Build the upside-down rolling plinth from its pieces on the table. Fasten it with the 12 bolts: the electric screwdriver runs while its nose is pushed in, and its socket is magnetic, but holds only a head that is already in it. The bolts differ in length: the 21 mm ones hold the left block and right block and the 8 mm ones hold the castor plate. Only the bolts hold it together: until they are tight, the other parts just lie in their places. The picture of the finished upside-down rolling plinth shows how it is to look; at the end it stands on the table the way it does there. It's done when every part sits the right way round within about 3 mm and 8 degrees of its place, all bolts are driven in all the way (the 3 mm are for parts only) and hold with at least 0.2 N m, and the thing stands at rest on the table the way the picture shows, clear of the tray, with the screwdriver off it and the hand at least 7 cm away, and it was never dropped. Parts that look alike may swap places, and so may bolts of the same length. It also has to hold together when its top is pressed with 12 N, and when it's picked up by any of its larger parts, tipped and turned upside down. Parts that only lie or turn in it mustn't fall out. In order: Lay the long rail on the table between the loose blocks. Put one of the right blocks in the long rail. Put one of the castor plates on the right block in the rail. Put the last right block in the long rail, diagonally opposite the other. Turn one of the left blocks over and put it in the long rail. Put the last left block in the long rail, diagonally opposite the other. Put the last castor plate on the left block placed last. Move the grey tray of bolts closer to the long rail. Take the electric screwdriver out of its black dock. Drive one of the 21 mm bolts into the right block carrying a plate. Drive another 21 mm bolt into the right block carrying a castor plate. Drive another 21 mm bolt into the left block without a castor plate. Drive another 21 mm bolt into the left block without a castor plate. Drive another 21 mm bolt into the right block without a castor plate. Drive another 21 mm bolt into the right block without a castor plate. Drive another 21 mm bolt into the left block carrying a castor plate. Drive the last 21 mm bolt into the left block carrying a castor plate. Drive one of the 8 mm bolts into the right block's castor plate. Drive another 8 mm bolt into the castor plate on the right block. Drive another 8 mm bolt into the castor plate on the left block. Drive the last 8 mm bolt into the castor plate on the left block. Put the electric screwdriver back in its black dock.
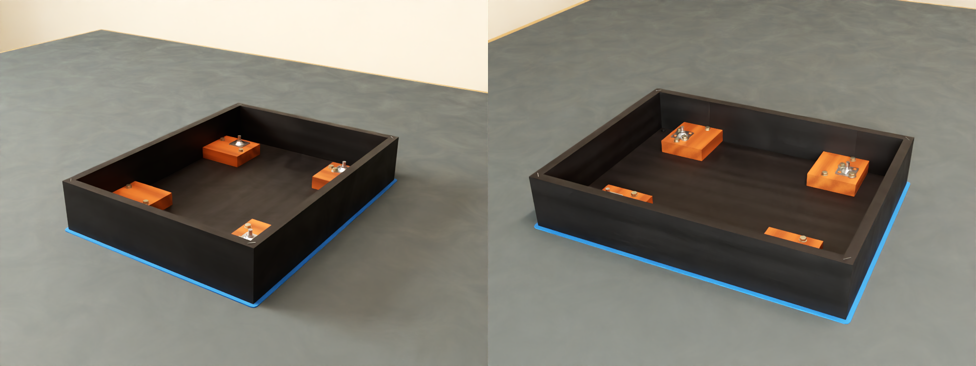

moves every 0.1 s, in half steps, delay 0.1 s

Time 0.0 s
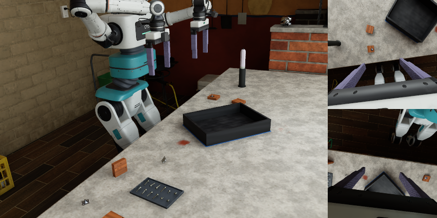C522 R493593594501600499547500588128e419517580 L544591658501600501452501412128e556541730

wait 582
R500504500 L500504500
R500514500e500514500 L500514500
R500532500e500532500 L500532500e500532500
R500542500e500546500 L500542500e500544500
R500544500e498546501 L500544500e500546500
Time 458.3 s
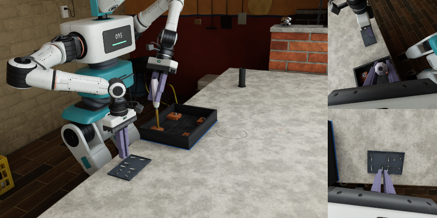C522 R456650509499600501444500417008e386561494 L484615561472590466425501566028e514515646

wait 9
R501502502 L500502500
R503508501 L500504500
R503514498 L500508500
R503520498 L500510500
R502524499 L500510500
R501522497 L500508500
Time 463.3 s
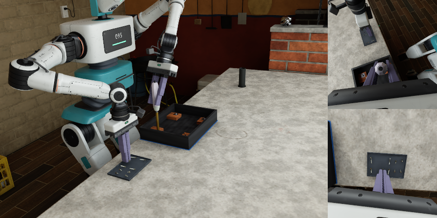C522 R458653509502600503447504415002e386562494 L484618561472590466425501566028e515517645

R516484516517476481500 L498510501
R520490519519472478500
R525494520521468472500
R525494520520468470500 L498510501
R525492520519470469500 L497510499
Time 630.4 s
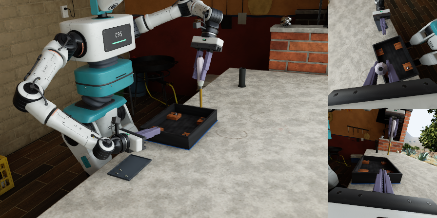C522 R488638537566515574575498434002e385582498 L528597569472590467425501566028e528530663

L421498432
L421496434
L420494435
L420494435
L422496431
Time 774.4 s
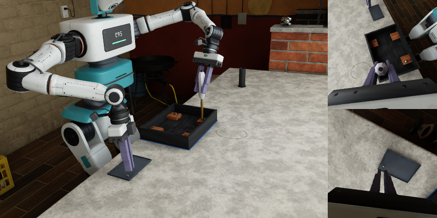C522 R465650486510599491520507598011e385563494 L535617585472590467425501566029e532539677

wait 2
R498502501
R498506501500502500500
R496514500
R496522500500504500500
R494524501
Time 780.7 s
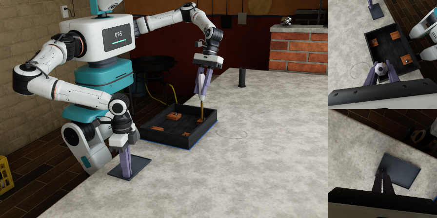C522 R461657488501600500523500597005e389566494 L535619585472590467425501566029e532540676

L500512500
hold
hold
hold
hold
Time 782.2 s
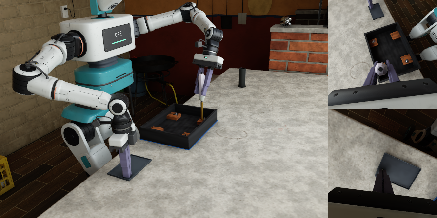C522 R461657488501600499523500597002e389566494 L535619585472590467425500566029e532540676

hold
hold
hold
hold
R501500502
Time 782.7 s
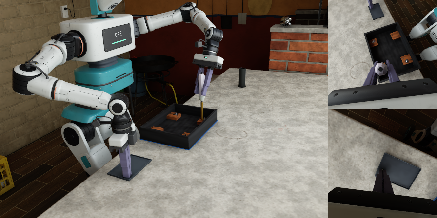C522 R461657488501600499523500597002e389566494 L535619585472590467425500566029e532540676

R501494502
R503484501502502499500
R504478503503504498500
R507476508507510496500
R510476513510518494500
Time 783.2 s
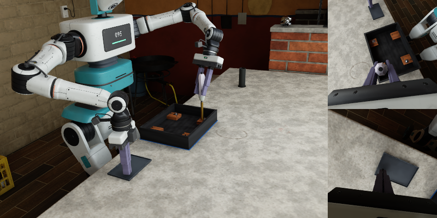C522 R462654489502600501526498597002e388565494 L535619585472590467425500566029e532540676

R514482520516526491500
R516488528519532489500
R517492530523536487500
R519494530525538488500
R519494530528538489500
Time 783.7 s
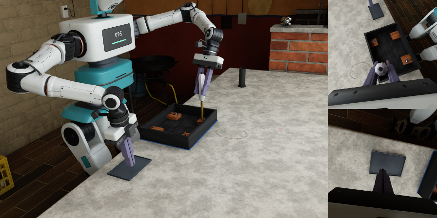C522 R466649495515598516551479583002e383565494 L535619585472590467425500566029e532540676

R518494531529538490500
R518494531530536492500 L501508502
R518494531531536494500 L501504502
R518494531533536493500 L499494503
R519492530534534495500 L498480501
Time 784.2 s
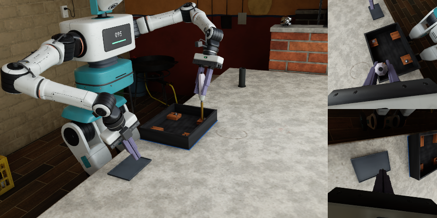C522 R470648504531588535573454551002e379565495 L535618585472590467425501566029e532539677

R518492531536532498500 L500460500
R516494532536532498500 L501436497
R516494532537530500500 L497430495
R515490531538528502500 L489430492
R515490531539528503500 L479440482
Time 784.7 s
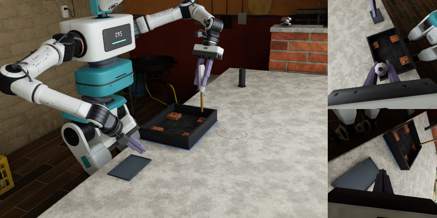C522 R475646513545573551582443508002e377567496 L534605584472590467425501566029e530533677

R517490530540526502500 L466456469
R517490530541524504500e507508501 L455476452
R516490528542522506500 L444490442
R517490530542522506500 L438498439
R515490531542520506500 L436500435
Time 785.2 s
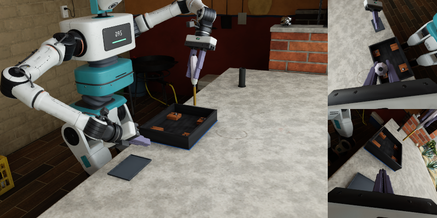C522 R480643522556552564582453467002e379571496 L522597573472590467425501566029e528527666

R517488530543518508500 L435496433
R517490530544514509500 L433494434
R514490529544512509500 L434496432
R512490530543512508500 L436500431
R514492529536510507500 L437500430
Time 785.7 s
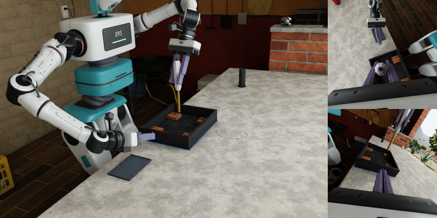C522 R484640530563528572577480440002e382578497 L504596554472590467425500566029e523525648

R516494525531506506500e516518500 L438496431
R515496522524504505500 L439498436e459496436
R511496515514502504500 L442500441
R507498512 L454500450
R507502508 L467502466
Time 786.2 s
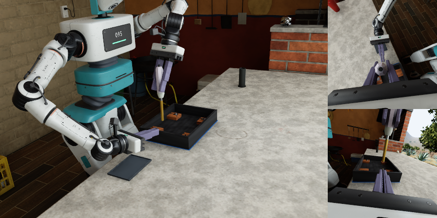C522 R487638536566515574575498434002e386581498 L487596536472590467425500566029e512526631

R505502504500500500500 L484502479
L495502491
L499502498
hold
hold
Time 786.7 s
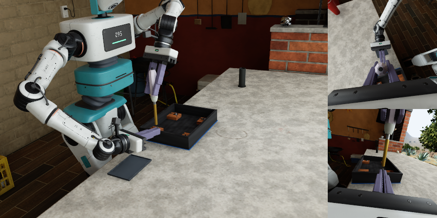C522 R488639537566514574575498434002e386581498 L484597532472590467425501566029e510527628

hold
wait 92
L501502502
L504506503
L505508502
R500498500 L504508503
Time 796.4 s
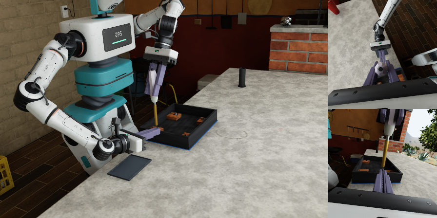C522 R488639537566515574575498434002e386581498 L484599532472590467425501566029e511527628

L501506502
L500502500
hold
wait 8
L501500502
hold
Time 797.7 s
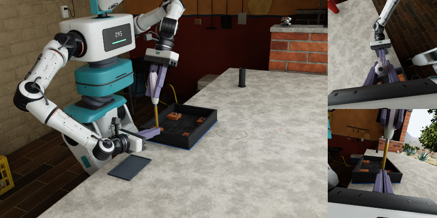C522 R488638537566515574575498434002e386581498 L484600532472590467425501566029e511528628

L502500499
L502502499
L501504502
L501504502
L500508500
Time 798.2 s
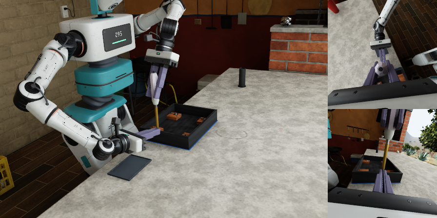C522 R488639537566515574575498434002e386581498 L485601532472590467425501566029e511528628

R500496500502500499500 L500510500
L501510502
L501512502
L501512502
L501512502
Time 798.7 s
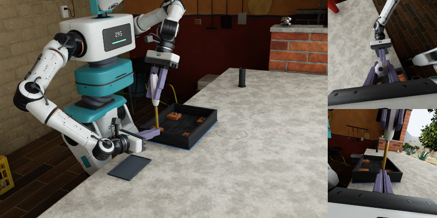C522 R488639537566515574575499434001e386581498 L485602532471590467425500566028e512529628

hold
L499508503
L498502501
L498498501
L498498501
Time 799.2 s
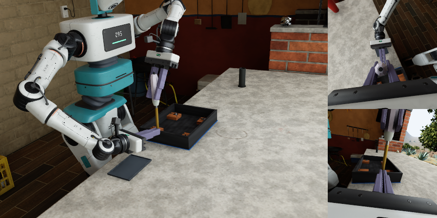C522 R488639537566515574575499434001e386581498 L485601532472590467425501566028e511528628

L498498501
hold
hold
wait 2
R500500500
hold
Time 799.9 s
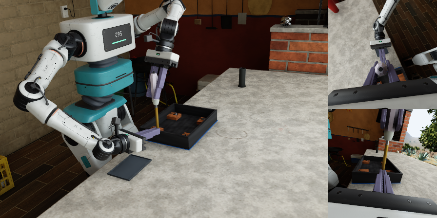C522 R488638537566514574575499434002e386581498 L485601533472590467425501566028e511528628

L500500500
R500500500500500500514
R500500500500500500508
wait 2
R500502500500500500497
R496500497 L501498502
